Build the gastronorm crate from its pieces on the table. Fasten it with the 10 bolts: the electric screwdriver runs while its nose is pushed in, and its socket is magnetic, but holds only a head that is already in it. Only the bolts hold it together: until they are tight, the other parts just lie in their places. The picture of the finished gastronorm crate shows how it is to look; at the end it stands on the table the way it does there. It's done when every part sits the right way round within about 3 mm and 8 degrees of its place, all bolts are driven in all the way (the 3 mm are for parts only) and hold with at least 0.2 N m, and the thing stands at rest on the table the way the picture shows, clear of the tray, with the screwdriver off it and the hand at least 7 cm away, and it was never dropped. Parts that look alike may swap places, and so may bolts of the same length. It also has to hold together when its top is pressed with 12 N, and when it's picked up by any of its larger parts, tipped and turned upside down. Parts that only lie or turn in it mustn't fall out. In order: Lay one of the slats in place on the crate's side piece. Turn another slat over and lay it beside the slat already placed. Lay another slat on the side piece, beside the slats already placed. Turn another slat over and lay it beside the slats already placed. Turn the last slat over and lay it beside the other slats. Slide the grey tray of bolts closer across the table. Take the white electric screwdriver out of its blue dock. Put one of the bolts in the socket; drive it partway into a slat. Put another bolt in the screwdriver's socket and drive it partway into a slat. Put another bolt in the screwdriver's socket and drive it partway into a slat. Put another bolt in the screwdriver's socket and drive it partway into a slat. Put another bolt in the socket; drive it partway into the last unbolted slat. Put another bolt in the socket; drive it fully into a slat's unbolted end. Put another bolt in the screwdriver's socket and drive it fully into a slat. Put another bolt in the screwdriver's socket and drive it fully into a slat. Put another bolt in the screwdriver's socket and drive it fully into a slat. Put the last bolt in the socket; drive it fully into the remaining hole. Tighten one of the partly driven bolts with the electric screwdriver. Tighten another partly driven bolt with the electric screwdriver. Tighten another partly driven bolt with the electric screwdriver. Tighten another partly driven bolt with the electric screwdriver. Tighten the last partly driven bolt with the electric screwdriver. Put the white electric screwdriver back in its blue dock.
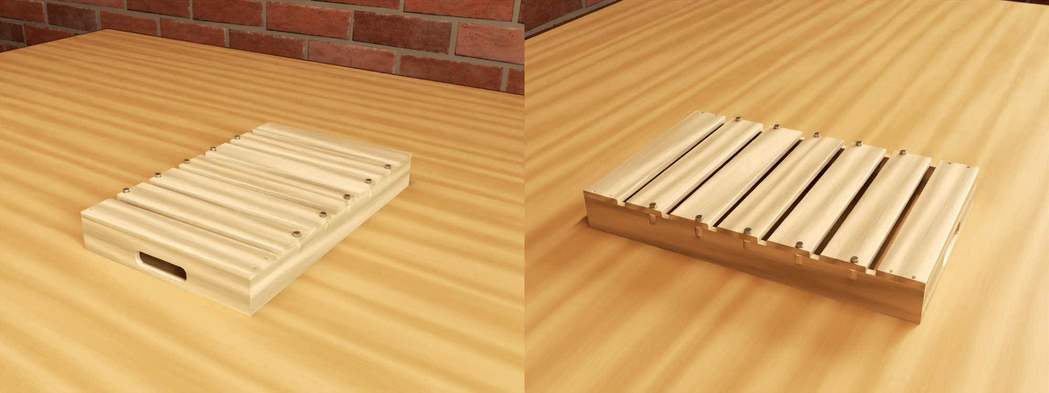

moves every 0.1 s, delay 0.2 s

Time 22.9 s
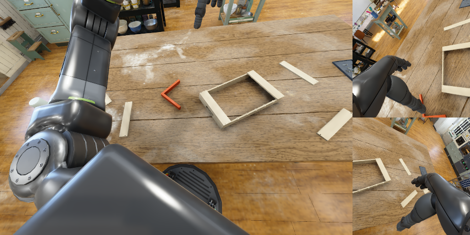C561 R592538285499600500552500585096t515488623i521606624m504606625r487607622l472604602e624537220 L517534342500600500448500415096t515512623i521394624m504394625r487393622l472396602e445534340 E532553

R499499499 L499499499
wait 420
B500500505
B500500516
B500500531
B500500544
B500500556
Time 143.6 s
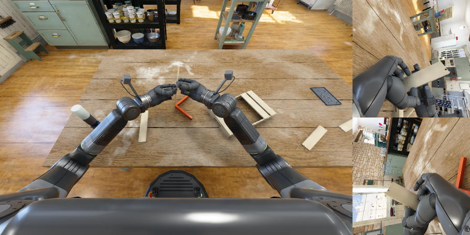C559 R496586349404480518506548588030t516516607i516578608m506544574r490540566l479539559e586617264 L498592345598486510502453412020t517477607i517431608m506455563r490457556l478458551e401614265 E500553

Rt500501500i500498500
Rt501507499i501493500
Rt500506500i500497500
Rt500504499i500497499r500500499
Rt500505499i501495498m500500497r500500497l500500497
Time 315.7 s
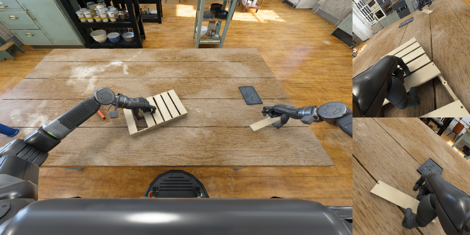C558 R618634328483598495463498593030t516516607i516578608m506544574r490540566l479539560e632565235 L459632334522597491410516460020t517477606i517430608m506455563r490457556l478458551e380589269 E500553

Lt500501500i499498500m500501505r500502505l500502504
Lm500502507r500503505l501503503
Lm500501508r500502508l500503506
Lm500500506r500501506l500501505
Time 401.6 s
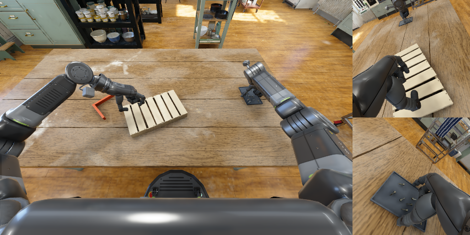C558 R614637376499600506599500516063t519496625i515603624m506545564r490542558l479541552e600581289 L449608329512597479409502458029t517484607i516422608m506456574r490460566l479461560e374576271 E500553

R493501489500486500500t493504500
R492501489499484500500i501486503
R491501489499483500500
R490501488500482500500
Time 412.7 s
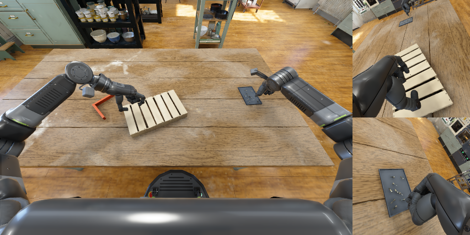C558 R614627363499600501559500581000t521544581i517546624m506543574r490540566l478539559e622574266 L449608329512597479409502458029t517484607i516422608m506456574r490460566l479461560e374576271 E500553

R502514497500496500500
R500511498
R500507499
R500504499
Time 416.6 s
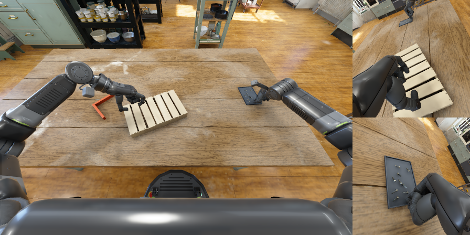C558 R616636362499600500551500586000t521544581i518546624m506543574r490540566l478539559e623576264 L449608329512597479409502458029t517484607i516422608m506456574r490460566l479461560e374576271 E500553

hold
R498504498
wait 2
R499503497i499503501
R498504496499499500500i499504501
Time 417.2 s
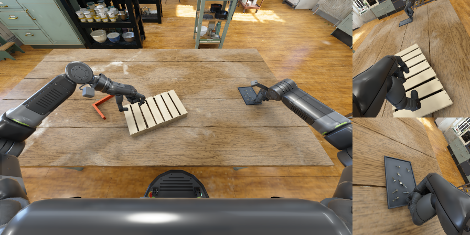C558 R616636362499600501551500586000t521543581i518546624m506543574r490540566l478539559e623576264 L449608329512597479409502458029t517484607i516422608m506456574r490460566l479461560e374576272 E500553

R498504494
R498504491499499500500i499504501
R497504489499498500500i499505501
R496504486499497500500
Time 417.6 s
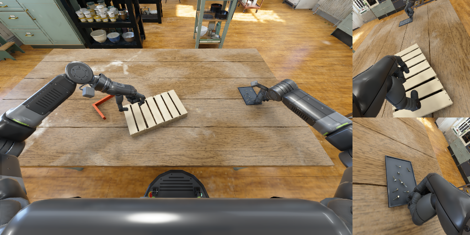C558 R615636360499600501550500587000t521544581i517547624m506543574r490540566l478539559e623576262 L449608329512597479409502458029t517484607i516422608m506456574r490460566l479461560e374576272 E500553

R496504484
R496505481498497500500
R495506478498497500500i500498499
R494507475498497500500i501492498
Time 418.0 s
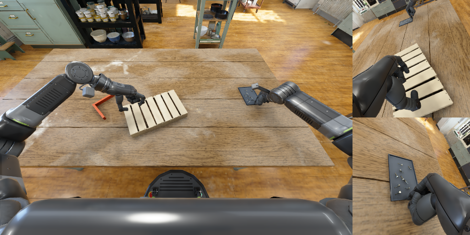C558 R614635357499600502547499589000t521544581i516558627m506543574r490540566l478539559e626574258 L449608329512597479409502458029t517484607i516422608m506456574r490460566l479461560e374576271 E500553

R493507473497497500500i501487497
R493507472497497500500i502480495
R492507473497497500500
R492507473496497500500i503476493
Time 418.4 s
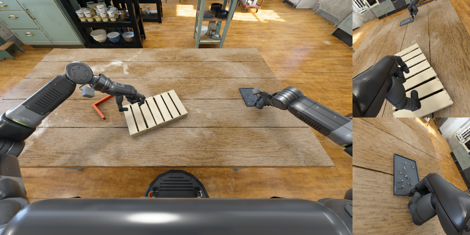C558 R611635349499600503542498591000t521544581i516565628m506543574r490540566l478539559e629571252 L449608329512597479409502458029t517484607i516422608m506456574r490460566l479461560e374576271 E500553

R491506473496497500500
R490506473496497500500i503474492
R490501479499496500500i500497499
R490500482499496500500i499505502
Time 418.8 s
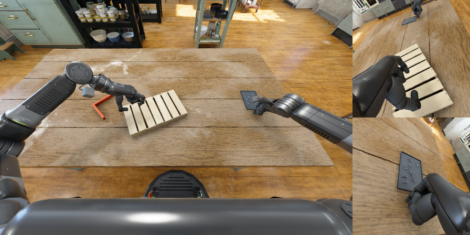C558 R608636340500600500538500593000t521543581i518543623m506543574r490540566l478539559e631567247 L449608329512597479409502458029t517484607i516422608m506456574r490460566l479461560e374576271 E500553

R490501483500496501500
R490502482500497501500i500502501
R491504481499497500500i500502501
R490504480499496500500
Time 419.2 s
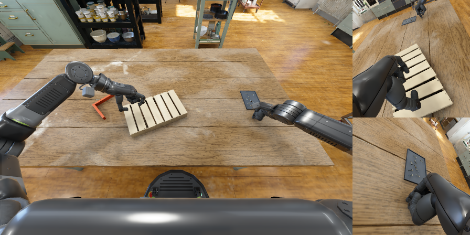C558 R604636334499600501533500595000t521544581i517548625m506543574r490540566l478539559e632563244 L449608329512597479409502458029t517484607i516422608m506456574r490460566l479461560e374576272 E500553

R490504480499496500500
R489504479499496500500
R489504479498496500500i500498499
R488504479498496501500
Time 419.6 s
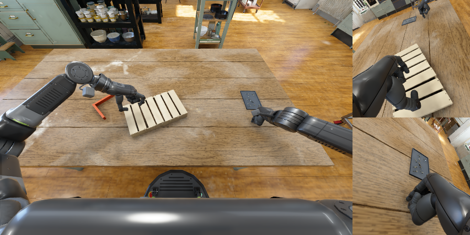C558 R600636327500600501528499596000t521544581i517550625m506543574r490540566l478539559e633560240 L449608329512597479409502458029t517484607i516422608m506456574r490460566l479461560e374576272 E500553

R489504480499496501500
R490503481499497500500i500499500
R491503483499497500500
R491503485499497500500
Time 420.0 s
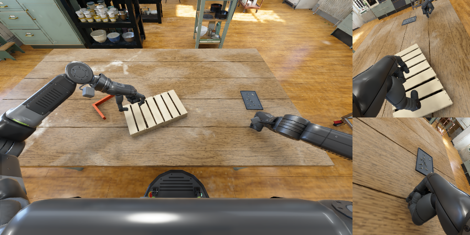C558 R596637319500600500523500597000t521544581i517547624m506543574r490540566l478539559e634556237 L449608329512597479409502458029t517484607i516422608m506456574r490460566l479461560e374576272 E500553

R492504486i500499500
R493504488499498500500
R494504490
R496504492
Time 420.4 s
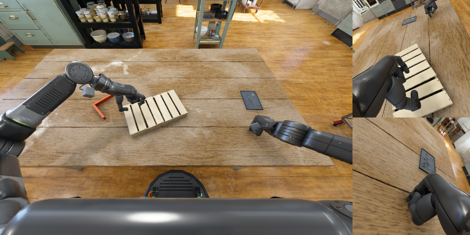C558 R593637315500600501520499598000t521544581i517549625m506543574r490540566l478539559e634553236 L449608329512597480409502458029t517484607i516422608m506456574r490460566l479461560e374576272 E500553

R497504494499499501500
hold
hold
R499504497
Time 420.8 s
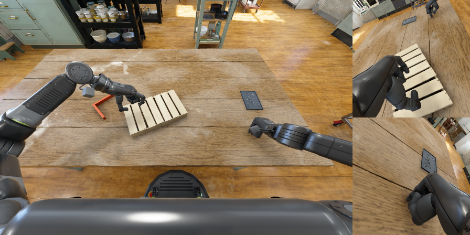C558 R592637313499600501518499598000t521544581i517548625m506543574r490540566l478539559e634552235 L449608329512597480409502458029t517484607i516422608m506456574r490460566l479461560e374576272 E500553

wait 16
Ri500499499
hold
Ri500500499
R499503498
Ri500502500
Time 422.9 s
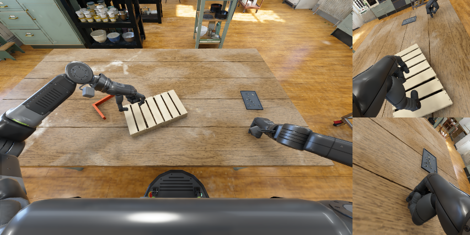C558 R592637313499600501518500598000t521544581i517547624m506543574r490540566l478539559e634552235 L449608329512597480409502458029t517484607i516422608m506456574r490460566l479461560e374576272 E500553

Ri499503500
hold
Ri499504501
hold
Ri499505501
Ri499505501
Ri499506501
Ri499507501
hold
Ri499507502
hold
Ri499507501
Ri499506501
hold
Ri499507501
Ri499508502
hold
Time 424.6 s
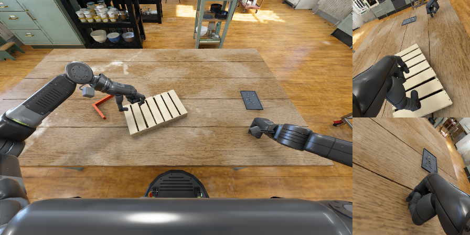C558 R597636313499600501517500599000t521544581i517549625m506543574r490540566l478539559e640551236 L454607328512597480410502457029t517484607i516422608m506456574r490460566l479461560e379575270 E500553

hold
hold
hold
Ri498508502
hold
hold
Ri499507501
hold
hold
Ri499508501
hold
hold
Ri498509502
hold
hold
hold
Ri498509502
hold
Ri498510502
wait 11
Ri498511502
hold
hold
R500503500
R500501501
R501497502499500499500
R501489504499500499500
